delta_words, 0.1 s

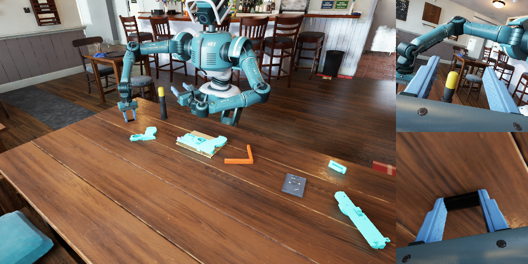R -447 668 1313, 0 100 1, -87 1 -49, 44. L -109 406 1148, -56 -27 78, 82 -5 57, 61. Base. Camera 1443, -1 51 86, 100 3 0

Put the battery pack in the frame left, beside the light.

R right 1 up 12 near 1 tipaway 0 close 10 L left 1 down 6 near 3 tipright 3 close 4 B500500500
